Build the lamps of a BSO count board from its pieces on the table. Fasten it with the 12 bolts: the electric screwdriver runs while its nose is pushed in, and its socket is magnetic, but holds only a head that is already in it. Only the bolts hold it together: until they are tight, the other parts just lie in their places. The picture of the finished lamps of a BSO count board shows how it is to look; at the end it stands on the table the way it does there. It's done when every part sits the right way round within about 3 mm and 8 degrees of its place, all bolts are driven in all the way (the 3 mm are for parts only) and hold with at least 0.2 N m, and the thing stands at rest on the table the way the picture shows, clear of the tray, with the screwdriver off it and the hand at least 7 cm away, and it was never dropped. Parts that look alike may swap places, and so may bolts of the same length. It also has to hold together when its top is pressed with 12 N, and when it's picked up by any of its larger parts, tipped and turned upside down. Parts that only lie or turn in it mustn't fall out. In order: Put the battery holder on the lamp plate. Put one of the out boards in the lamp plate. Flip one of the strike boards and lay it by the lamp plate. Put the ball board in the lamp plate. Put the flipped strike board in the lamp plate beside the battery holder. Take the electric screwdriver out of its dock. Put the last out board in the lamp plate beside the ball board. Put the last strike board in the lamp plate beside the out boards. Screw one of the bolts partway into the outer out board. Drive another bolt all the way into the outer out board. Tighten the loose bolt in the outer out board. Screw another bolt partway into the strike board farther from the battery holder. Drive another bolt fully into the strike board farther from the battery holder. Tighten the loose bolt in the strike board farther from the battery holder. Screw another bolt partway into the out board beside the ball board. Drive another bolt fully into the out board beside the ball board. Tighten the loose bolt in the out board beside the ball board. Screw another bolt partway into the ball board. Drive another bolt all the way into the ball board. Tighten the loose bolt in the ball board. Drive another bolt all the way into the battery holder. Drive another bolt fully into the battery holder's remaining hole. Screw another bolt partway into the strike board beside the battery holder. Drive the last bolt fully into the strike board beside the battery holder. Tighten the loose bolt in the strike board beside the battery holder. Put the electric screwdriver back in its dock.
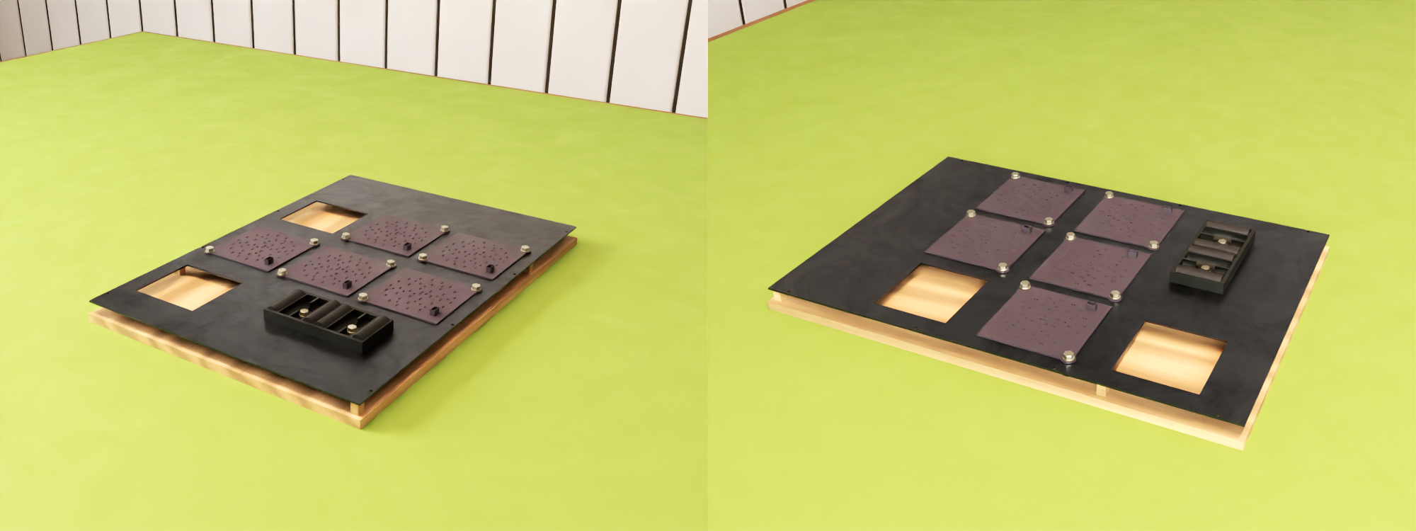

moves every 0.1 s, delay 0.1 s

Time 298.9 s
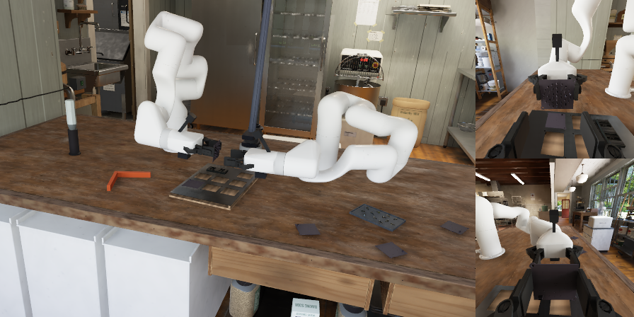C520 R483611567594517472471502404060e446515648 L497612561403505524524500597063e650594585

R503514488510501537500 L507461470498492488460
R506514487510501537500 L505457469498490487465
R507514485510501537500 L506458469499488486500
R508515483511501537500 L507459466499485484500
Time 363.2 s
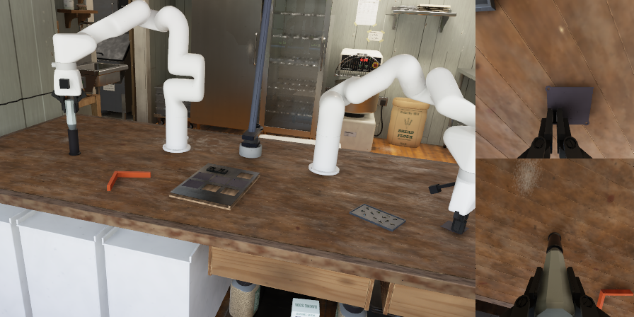C520 R333601645500600500599500510034e424510692 L671644513500600501575500566005e654544611

L490475502499494500500
L481473506500490500500e487478508
L470474510501484500500
L461473511500479501500
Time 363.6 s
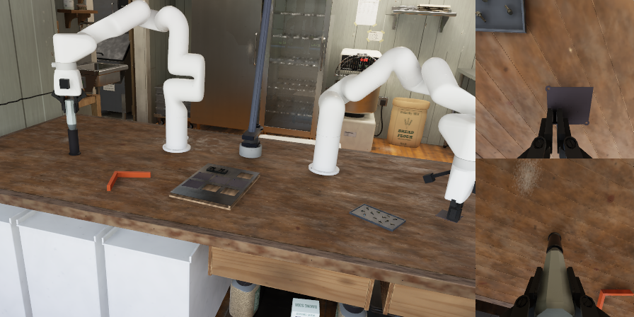C520 R333601645500600500599500510034e424510692 L663632515501600500564500577005e649535615

L457476514500476501500
L454478515500474501500e468469512
L451480515501474501500
L452483515500474500500
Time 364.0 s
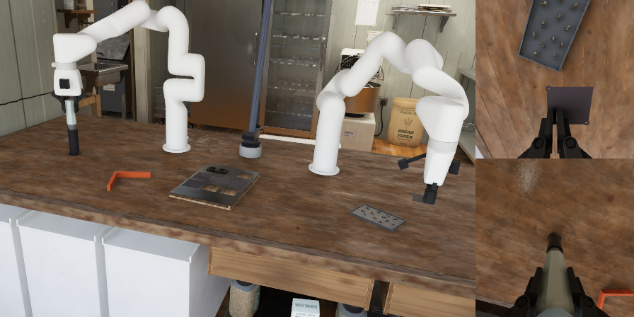C520 R333601645500600500599500510034e424510692 L643622522500600500531500595005e635521620

L452485516500474500500
L451486515500475501500
L453488515501475501500
L453490515501474501500
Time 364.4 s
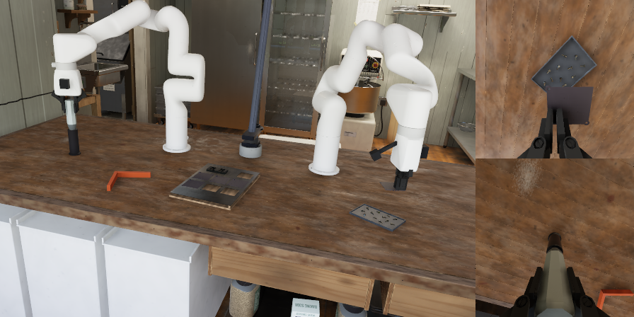C520 R333601645500600500599500510034e424510692 L625617528501600500497500600005e622513624

L451491515500474501500
L452492515500474501500
L452493514500474500500
L452494514501475500500
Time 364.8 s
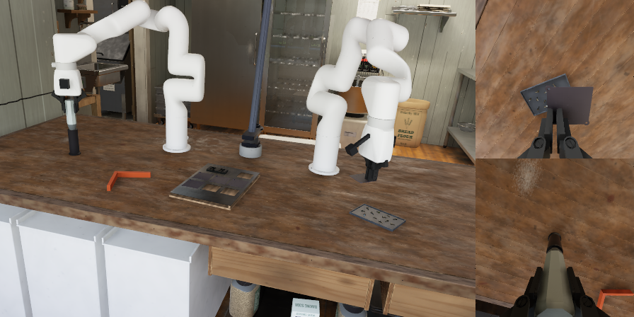C520 R333601645500600500599500510034e424510692 L602613535501600500454501589005e615511632

L450496515500474501500
L452497514500474501500e499500504
L452498515500474501500
L451499515500475500500
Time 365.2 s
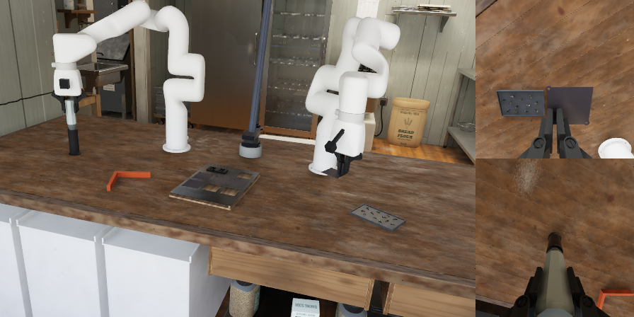C520 R333601645500600500599500510034e424510692 L580611541500600500424500564005e613510634

L453501515500475500500
L452501514500474501500
L453502514500474501500
L452503515500474500500
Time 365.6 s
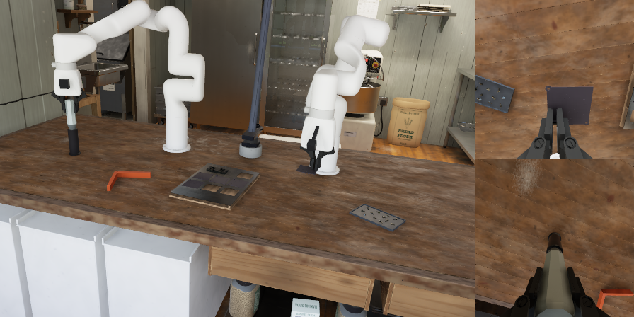C520 R333601645500600500599500510034e424510692 L559612548501600500405500531005e608509633

L453503514500474500500
L453504514500474501500
L454506514500475501500
L452507514500474501500
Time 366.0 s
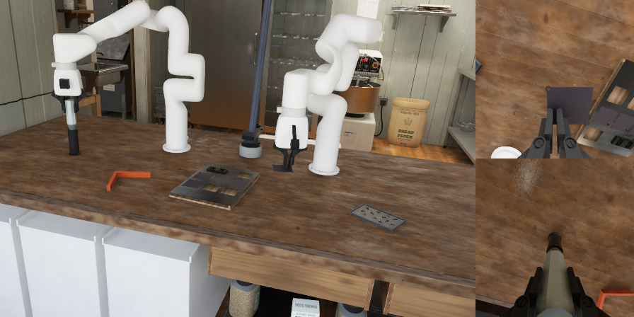C520 R333601645500600500599500510034e424510692 L539614554500600500400500492005e599508629

L452508514500474500500
L454510514500475500500
L453512515500475500500
L452512514500474501500
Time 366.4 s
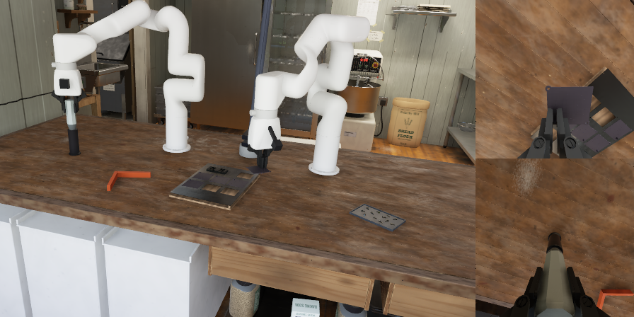C520 R333601645500600500599500510034e424510692 L518619560501600501411501454005e586508625

L451513515499474501500
L451515515499474500500
L452516515500474500500
L454517514500474501500e464512496
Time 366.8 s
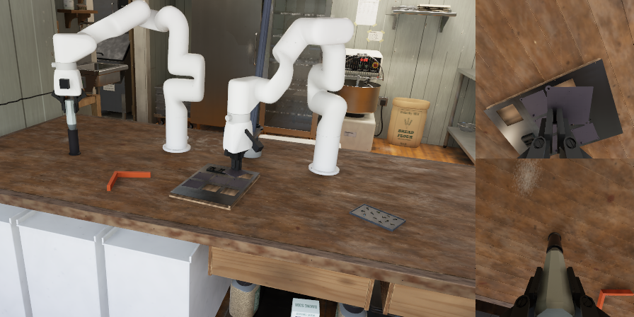C520 R333601645500600500599500510034e424510692 L497625567501600500436501423005e572512620

L459518513500477501500
L467518511499483500500
L476517506499487501500
L483518506500491501500
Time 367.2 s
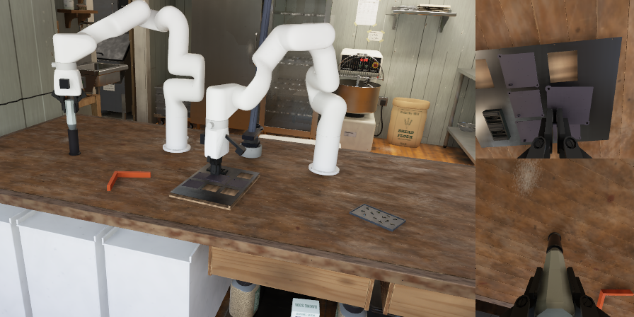C520 R333601645500600500599500510034e424510692 L482633572501600500460500408005e559518619

L491515502500495501500
L496511500500498500500
L499505500
hold
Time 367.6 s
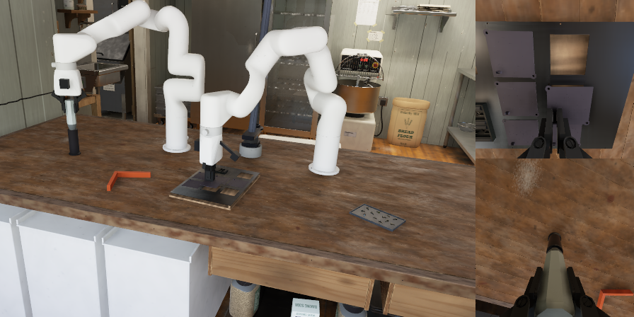C520 R333601645500600500599500510034e424510692 L479638572501600500464500407005e555520619

hold
hold
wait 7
L500502500
L500505500
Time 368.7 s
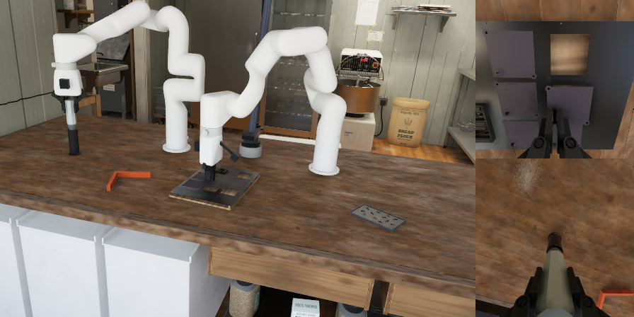C520 R333601645500600500599500510034e424510692 L479638573500600500464500407005e555520619

L500508500
L500507500
L500506500
L500505500
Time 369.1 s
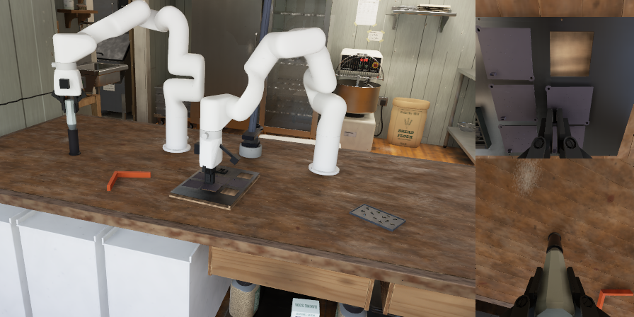C520 R333601645500600500599500510034e424510692 L479641573500600500464500407005e554521618

hold
L500501500
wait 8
L500500500500500500514
L500500500500500500506
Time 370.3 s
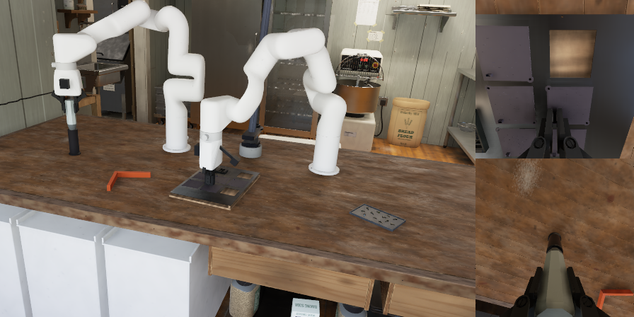C520 R333601645500600500599500510034e424510692 L479642573500600500464500407005e553521618

hold
hold
hold
hold
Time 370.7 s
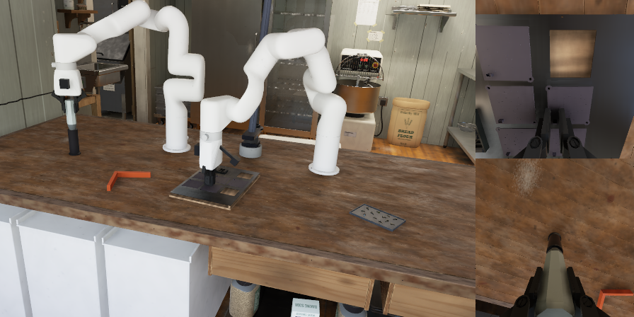C520 R333601645500600500599500510034e424510692 L479642573500600500464500407012e553521618

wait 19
R500497500 L501497499
R500488500 L502488499
R500477500 L505478497500498500503
R499467499 L512472495500496500500
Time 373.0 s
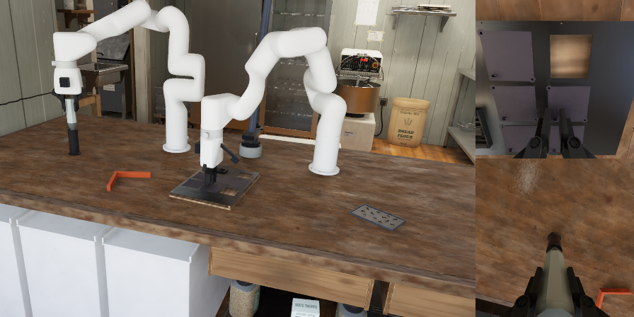C520 R333598645500600500599500511034e424510693 L480638572500600500465500406012e555520618

R500464500 L522472491500494500500
R499463499e502502509 L532470486500492500495
R499464500 L540472483500490500500
R499464499 L546475481501488500500
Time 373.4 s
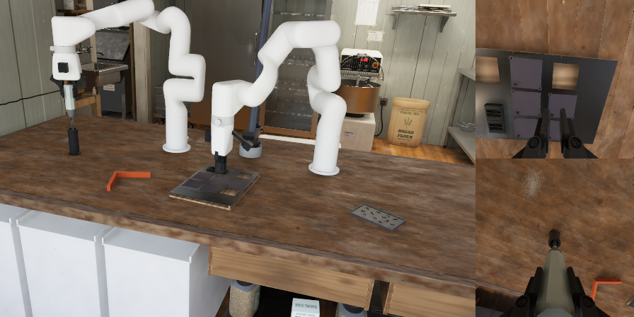C520 R333582645500600500599500510034e426511697 L494624566500600499477499403007e570513621

R502465499500499500500 L546478482501488500500
R509468497500497500500 L547482481500488499500
R517474491500492500500 L549487480500487499500
R529485485500487500500e504506520 L550491480500487499500
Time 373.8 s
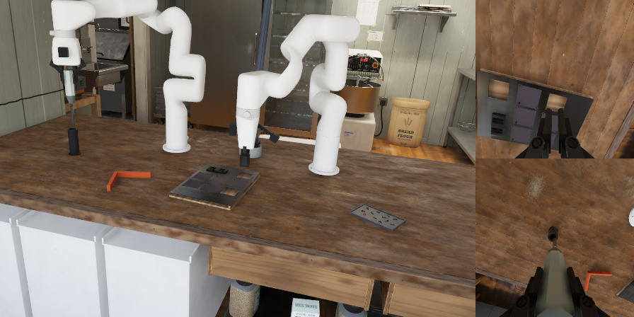C520 R337569643500600500599500516034e427511700 L514616558500600500495500400008e585509624

R537496481500483500500 L548495480501487500500
R541500480500481500500 L549498480501487500500
R542500480500481500500 L551499478500487500500
R542500481500482500500e501509519 L549500479500487499500
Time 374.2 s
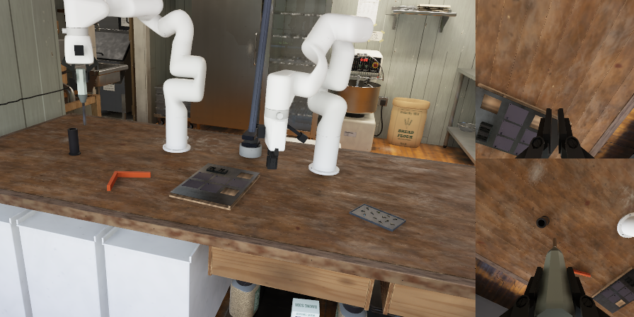C520 R353568635500600500591500542034e430515709 L535615549499600500514500401008e594508626

R542501480500482499500 L551500478500486499500
R542501480500481499500 L550500480500487500500
R542500480500481500500e495507511 L551500479500487500500
R541500480500482500500 L549502480500487499500
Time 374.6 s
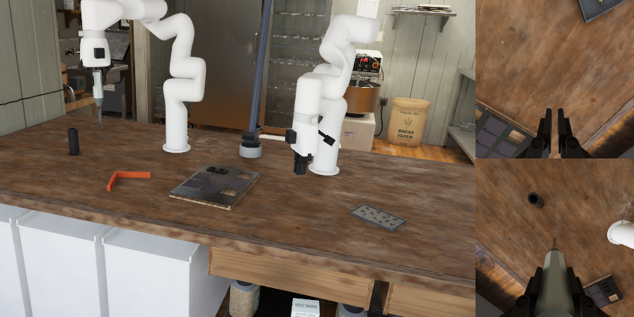C520 R372569627500600500576500565034e429518716 L557615540499600500534501406008e598508627

R541500481500482499500 L549505479500487499500
R542500481500481499500e492503504 L549510479500487500500
R542500480500481500500 L548515480500487500500
R541501481500482500500 L545519481499488500500
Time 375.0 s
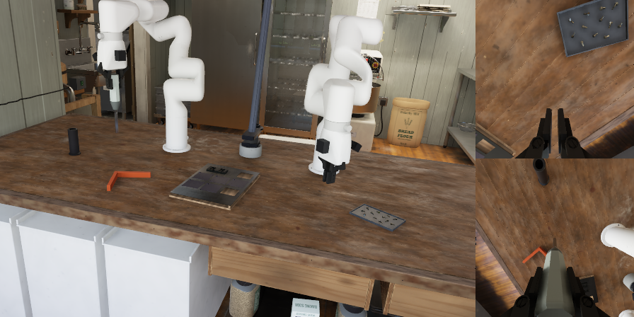C520 R390570618500600500554500584034e426520717 L578619531500600501552501415008e596508623

R542501481500482500500e490499496 L545523482499488500500
R541501481500483500500 L542525483500489500500
R541500480500482500500 L539524483500490499500e475509470
R542500480500481499500 L531520487499492499500
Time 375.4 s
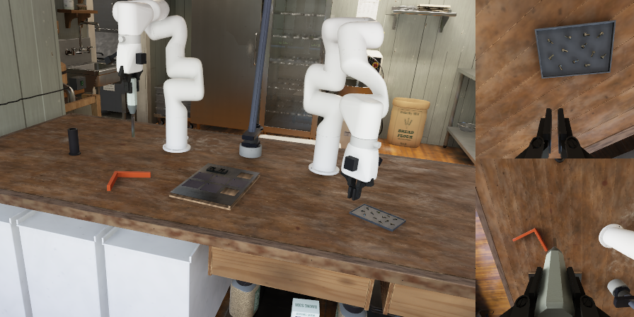C520 R408570609499600500529500596034e422519714 L597629524500600501566501425008e587511611

R541500480500482499500 L519513491499495500500
R542500480500481500500e492493483 L513509495499497500500
R542500481499481500500 L507505497499498500500
R542500481499482500500
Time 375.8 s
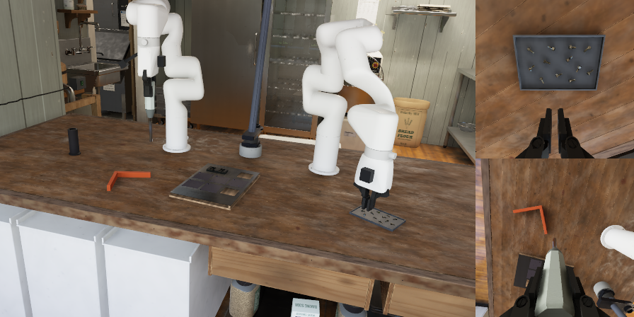C520 R427571601500600500501500600034e419516707 L604634521500600500570500429008e584513606

R540501481500482500500
R540500481500482500500 L500500500
R540500481500482499500e503492475
R542500480500482499500
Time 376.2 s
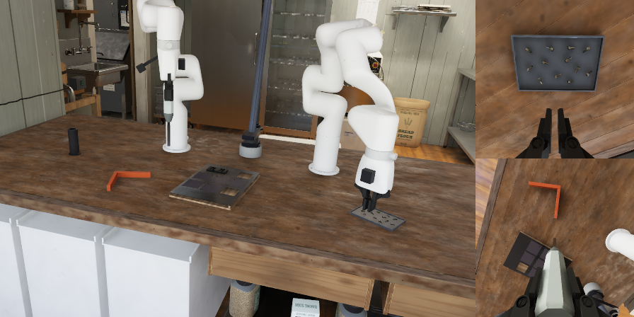C520 R445572592500600500473500596034e421511696 L604634521500600500570500429008e584513606

R540501481500482500500
R540500480499482500500
R539500481499482500500
R538503482500483500500
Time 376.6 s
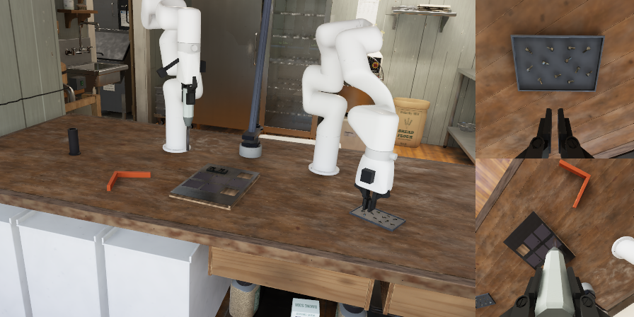C520 R462572584500600500448500585034e426508684 L604634521500600500570500429008e584513606

R533506485500486500500
R524510489499490500500
R514512493499494499500
R506511496500497499500
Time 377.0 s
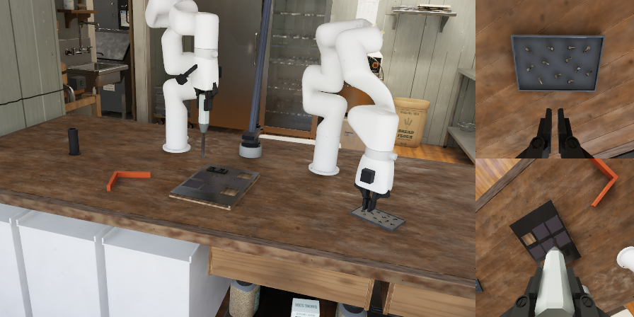C520 R474577579500600500435500576034e432508677 L604634521500600500570500429008e584513606

R501507499
R500502500
hold
hold
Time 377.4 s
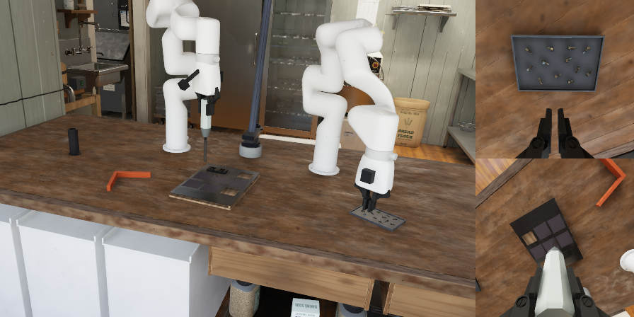C520 R474579579500600500434500575034e432508677 L604634521500600500570500429008e584513606

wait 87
L504501500499503502500
L509502501496505505500
L513503503494507508500
L514504503493509510500
